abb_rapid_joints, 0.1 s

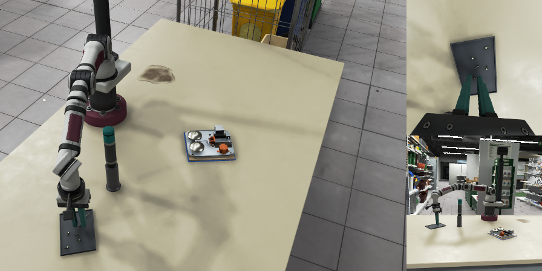R joints 66 75 35 -26 89 156, 222 -504 787, -4 8 -100, -93 -37 0, 13. Camera 786 -1160 1820, -24 73 -64, 93 36 7
MoveAbsJ [66.3,75.2,35.0,-26.3,88.9,156.0], vmax, fine, tool0;
g_MoveTo 12.9;

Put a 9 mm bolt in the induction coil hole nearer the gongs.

MoveAbsJ [66.3,75.6,34.5,-26.4,89.0,155.9], vmax, fine, tool0;
